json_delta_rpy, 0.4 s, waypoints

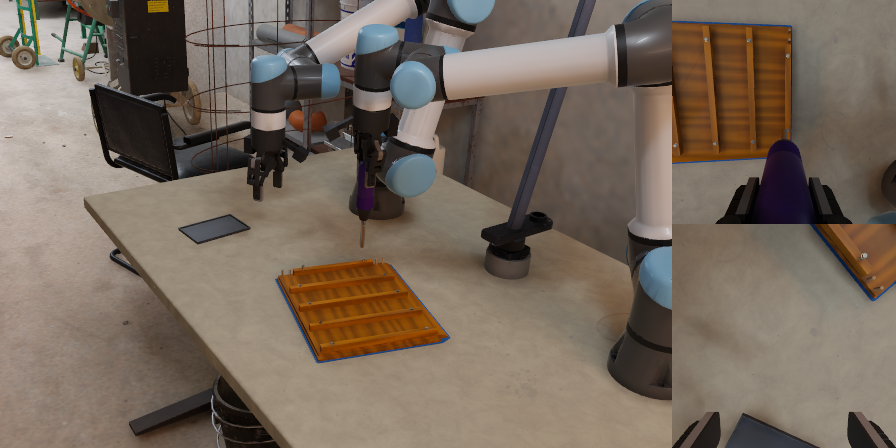R 423 -359 910, 0 0 -100, 84 54 0, 85. L 320 -127 1013, -6 -11 -99, -26 -96 12, 36. Camera 1157 989 1547, -51 -75 -43, -83 55 4

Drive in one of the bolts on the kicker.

{"right": {"position": {"x": 0.1, "y": 0.1, "z": 0.0}}, "left": {"position": {"x": -2.2, "y": -5.9, "z": -14.2}, "rotation": {"roll": -0.7, "pitch": 0.2, "yaw": 0.1}, "grip": 0.31}}
